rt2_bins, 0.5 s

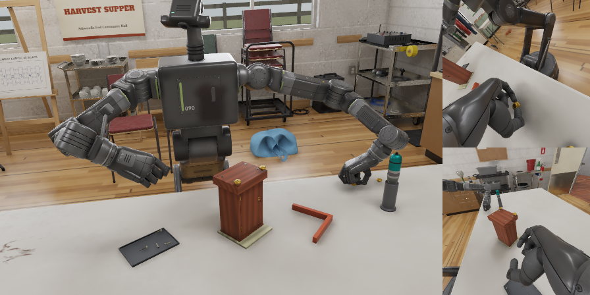R 490 -156 231, -56 32 -76, 50 86 0, 15, tips 17 26 106, 17 69 107, 6 43 74, -10 40 66, -22 39 59. L 310 512 8, 0 1 -100, 34 94 1, 6, tips 18 -33 107, 18 -62 107, 6 -45 63, -10 -43 56, -22 -42 51. Base. Camera 1331 -71 654, -91 10 -40, 13 99 -5

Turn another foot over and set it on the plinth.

0 134 149 135 143 143 120 213 128 128 128 128 128 128 128 128 128 128 128 128 128 128 128 130 124 149 122 128 130 255 128 128 128 128 128 128 128 128 128 128 128 128 128 128 128 128 128 128
